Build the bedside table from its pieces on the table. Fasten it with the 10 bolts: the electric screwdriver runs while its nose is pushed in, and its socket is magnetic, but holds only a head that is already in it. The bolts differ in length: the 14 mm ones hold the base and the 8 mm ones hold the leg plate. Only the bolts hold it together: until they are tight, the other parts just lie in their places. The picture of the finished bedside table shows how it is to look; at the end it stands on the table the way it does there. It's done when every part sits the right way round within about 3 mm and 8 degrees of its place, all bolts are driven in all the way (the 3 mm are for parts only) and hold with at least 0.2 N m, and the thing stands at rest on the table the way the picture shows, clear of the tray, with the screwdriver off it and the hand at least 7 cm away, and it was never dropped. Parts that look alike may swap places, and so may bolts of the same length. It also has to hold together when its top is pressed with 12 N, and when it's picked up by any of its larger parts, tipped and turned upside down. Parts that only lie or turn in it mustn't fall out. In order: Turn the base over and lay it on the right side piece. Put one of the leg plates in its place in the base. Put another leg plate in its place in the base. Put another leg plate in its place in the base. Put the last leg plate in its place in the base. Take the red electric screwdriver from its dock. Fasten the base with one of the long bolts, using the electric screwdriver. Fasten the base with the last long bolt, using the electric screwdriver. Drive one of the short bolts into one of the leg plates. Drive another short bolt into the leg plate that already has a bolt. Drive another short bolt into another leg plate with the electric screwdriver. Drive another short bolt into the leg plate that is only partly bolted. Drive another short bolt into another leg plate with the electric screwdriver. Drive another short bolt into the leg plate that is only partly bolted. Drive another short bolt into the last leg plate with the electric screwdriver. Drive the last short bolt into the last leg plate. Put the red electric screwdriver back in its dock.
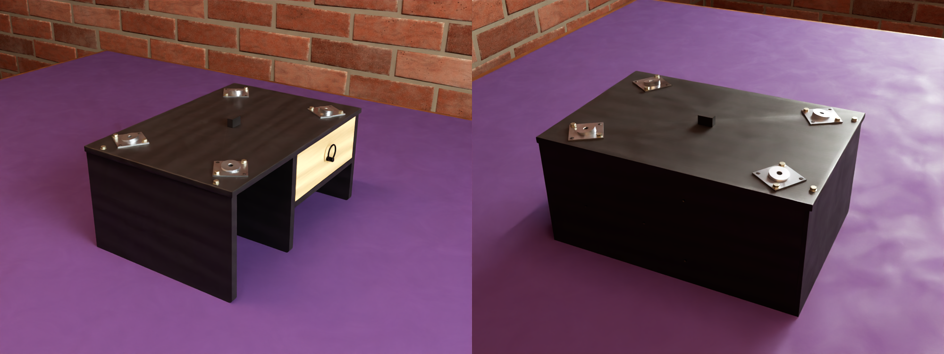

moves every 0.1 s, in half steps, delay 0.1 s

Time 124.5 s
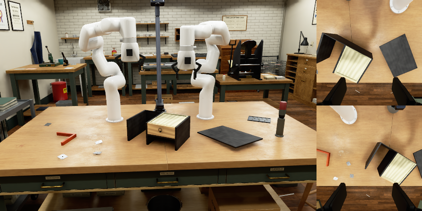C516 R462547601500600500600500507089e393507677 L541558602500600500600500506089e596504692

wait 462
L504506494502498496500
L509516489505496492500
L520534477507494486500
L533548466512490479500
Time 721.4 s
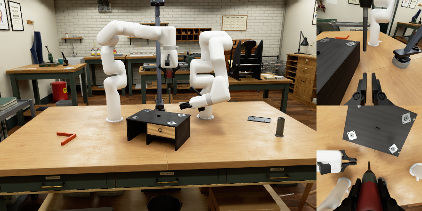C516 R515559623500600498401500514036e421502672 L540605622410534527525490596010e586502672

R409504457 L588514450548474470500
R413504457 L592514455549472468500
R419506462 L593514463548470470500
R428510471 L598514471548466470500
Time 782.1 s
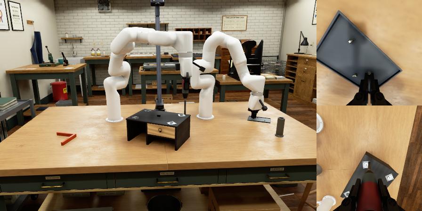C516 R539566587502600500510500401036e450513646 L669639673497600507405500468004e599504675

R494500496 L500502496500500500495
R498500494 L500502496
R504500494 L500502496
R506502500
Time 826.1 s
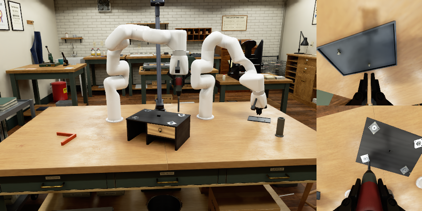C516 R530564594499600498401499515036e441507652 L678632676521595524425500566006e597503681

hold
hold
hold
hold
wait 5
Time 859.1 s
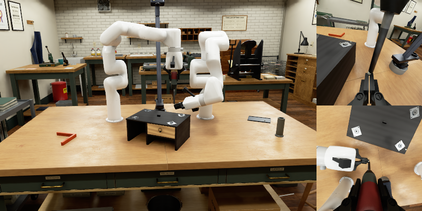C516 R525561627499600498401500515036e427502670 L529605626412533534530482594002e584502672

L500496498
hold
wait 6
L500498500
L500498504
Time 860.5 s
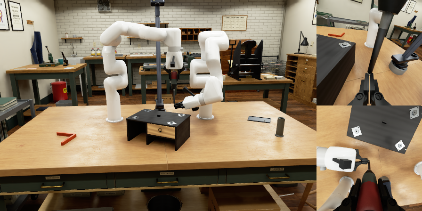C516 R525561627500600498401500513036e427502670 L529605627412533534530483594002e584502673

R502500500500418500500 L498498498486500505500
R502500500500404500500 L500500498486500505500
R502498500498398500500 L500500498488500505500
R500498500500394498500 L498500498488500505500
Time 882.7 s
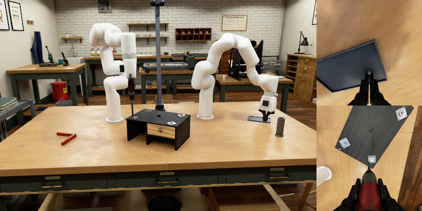C516 R464567584503600500510500401036e412503678 L683638657487598486572500431002e611510660

R500510500
R502512500
R502514500
hold
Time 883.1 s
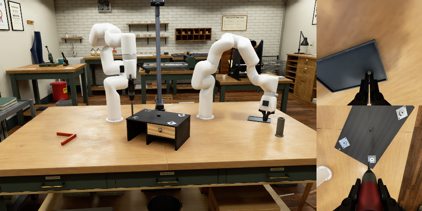C516 R464568583502600500510500401036e412502677 L683638657487598486572500431002e611510660

R500512500
hold
hold
hold
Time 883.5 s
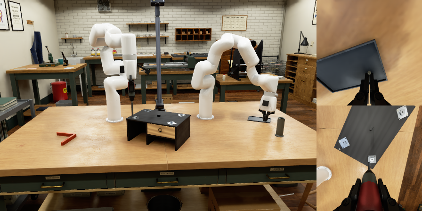C516 R464568583502600500510500401036e412502677 L683638657487598486572500431002e611510660

hold
hold
R500512502
hold
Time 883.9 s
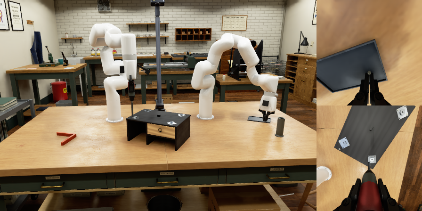C516 R464568583502600500510500401036e412502677 L683638657487598486572500431002e611510660

R500512500
hold
R500512500
hold
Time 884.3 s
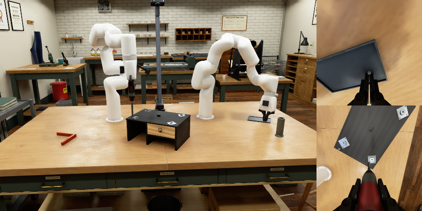C516 R464568583502600500510500401036e412502677 L683638657487598486572500431002e611510660

R500514502
hold
L500494500
L496484498500502500500
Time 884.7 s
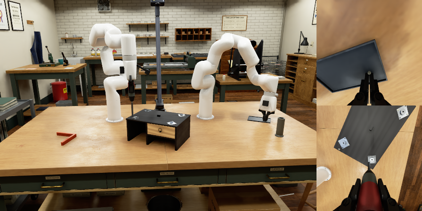C516 R464569583502600500510500401036e412502677 L683638657487598486572500431002e611510660

L491470487500510502500
R500512500 L478460474500522504500
R500514500 L465458459498538506500
L454462444495550508500
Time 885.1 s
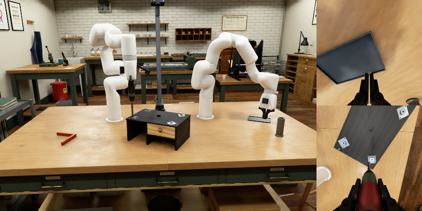C516 R464569583502600500510500401036e412502677 L680633654484598487566500425002e606507664

L445464430495556510500
L444466424495558510500
L446472424493556512500
L446474422491554511500
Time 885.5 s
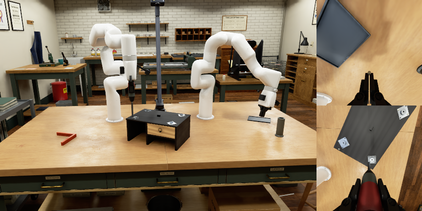C516 R464569583502600500511500401036e412502677 L668624637473596492526500403002e600505669

L444474422489554511500
L440476423487554513500
L437480431487552515500
L431482437485552515500
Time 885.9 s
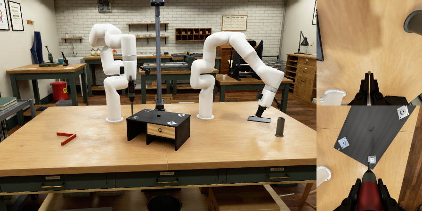C516 R464569583502600500510500401036e412502677 L656619622464593497490493401002e598505667

L424480440483554515500
L418476446481556517500
L415480454479556518500
L413482457478554520500
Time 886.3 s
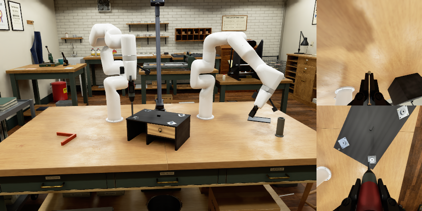C516 R464569583502600500510500401036e412502677 L640614609454589503452478415002e597505665

L410482463476554520500
L412484469474552520500
L412486475472550522500
R500514502 L411488481472550522500
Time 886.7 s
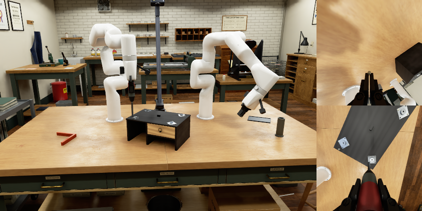C516 R464569583502600500510500401036e412502677 L618610601443581510426454451002e594504665

L407490485470550524500
L407490489468548524500
L408490497468546526500
L408490501466546526500
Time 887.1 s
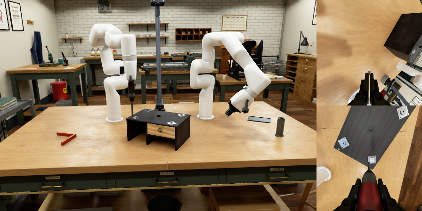C516 R464569583502600500510500401036e412502677 L600608598435574514424436488002e592504665

L409492509466544526500
L409490511464544527500
L412494518464542529500
L416494522464538529500
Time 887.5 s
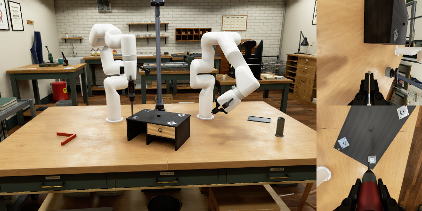C516 R464569583502600500510500401036e412502677 L579606599427565520442425531002e590504666

L418496528462538529500
L423498532460536529500
L425500537460534531500
L427498537457534533500
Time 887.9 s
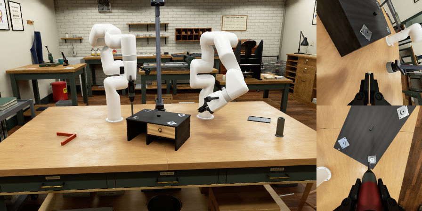C516 R464569583502600500510500401036e412502677 L559605607420553526477432569002e588503669

L429500541457532533500
L434504547457530533500
L438508552458526531500
L440510552458524531500
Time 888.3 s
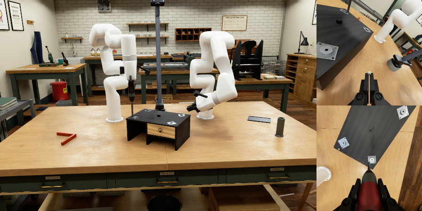C516 R464569583502600500510500401036e412502677 L546605615415543530507453588002e586503669

L448510546466520528500
L459510535476514520500
L472508520487508509500
L483504509496504504500
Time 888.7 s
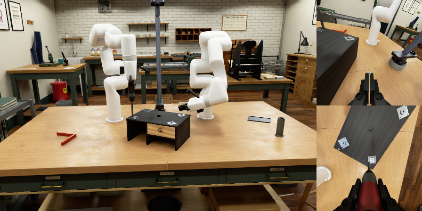C516 R464569583502600500510500401036e412502677 L535607625412534533528480594002e585503669

hold
L498500502500500500500
hold
hold
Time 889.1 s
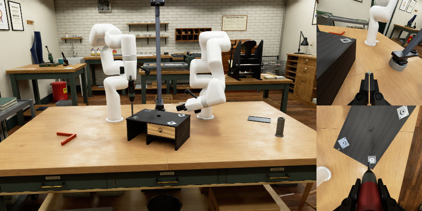C516 R464569583502600500510500401036e412502677 L532608626412533534530483594002e585503669

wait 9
R500506500
R500496500
R500486500
R502480502
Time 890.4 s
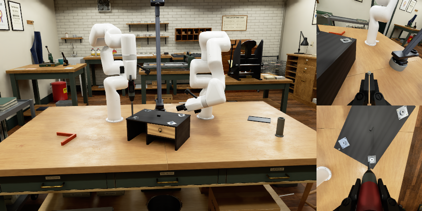C516 R464568583502600500510500401036e412502677 L532608626412534534529483594002e585503669

R506474502
R510476507
R523482520
R542478533
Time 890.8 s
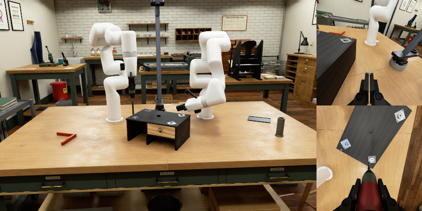C516 R466564585503600500510500401036e412503678 L532608626412534534529483594002e585503669

R561478547
R572482554
R576488556
R578490556
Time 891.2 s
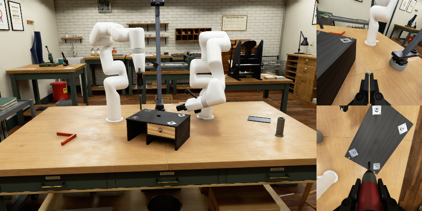C516 R478560594503600500510499401036e412503679 L532608626412534534530483594002e585503669

R582492556
R580494554
R580498556
R580500556500500500500
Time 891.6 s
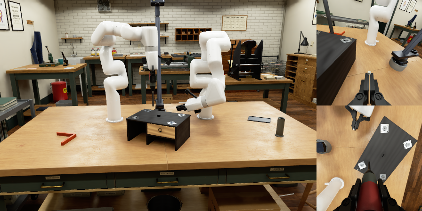C516 R495559606502600500510500401036e415502677 L532608626412534534530483594002e585503669

R582500556
R580504554
R576506554
R569508549
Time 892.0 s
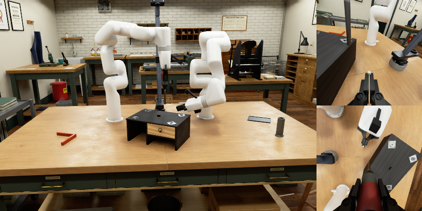C516 R513559618502600500510500401036e421502673 L532608626412534534529483594002e585503669

R551506538
R536506527
R519502513
hold
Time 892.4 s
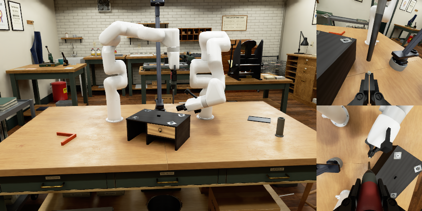C516 R525561627502600500510500401036e426502670 L532608626412534534530483594002e585503669

hold
hold
hold
hold
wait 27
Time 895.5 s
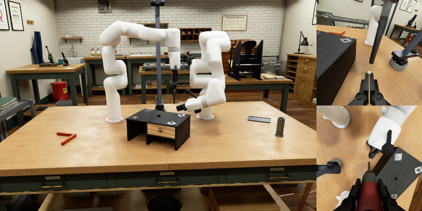C516 R525561627502600500510500401036e426502670 L532608626412534534529483594002e585503669

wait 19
L496498500
L490494501
L486490503
L486490505
L490490503
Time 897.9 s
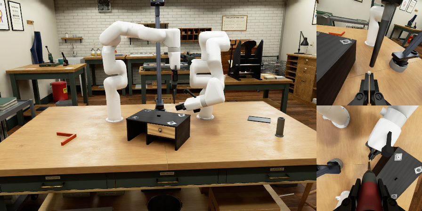C516 R525561627502600500510500401036e426502670 L530606626412534534530483594002e584502671

hold
L498494500
L498494500
hold
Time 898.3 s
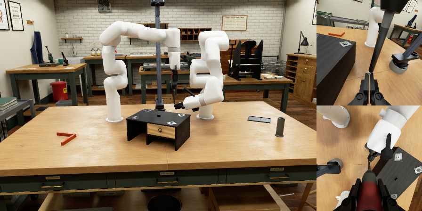C516 R525561627502600500510500401036e426502670 L529605627412534534529483594002e584502673

L500496500500500502500
hold
hold
hold
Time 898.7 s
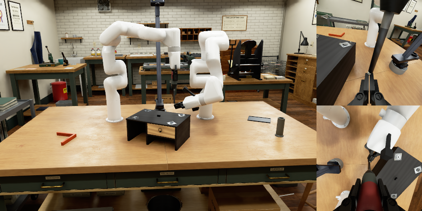C516 R525561627502600500510500401036e426502670 L529605627412533534530483594002e584502673

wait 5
L500498502
L500498504
L500498506
R500502500500514500500 L500498504498500502500
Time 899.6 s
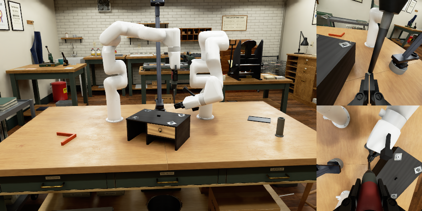C516 R525561627502600500510500401036e426502670 L529605627412533534530483594002e584502674

R502500500500550500500 L500498500492500503500
R502500498500580500500 L500498498486500505500
R500498498500596500500 L500500498486500505500
R500498500500600500500 L498500498488500505500
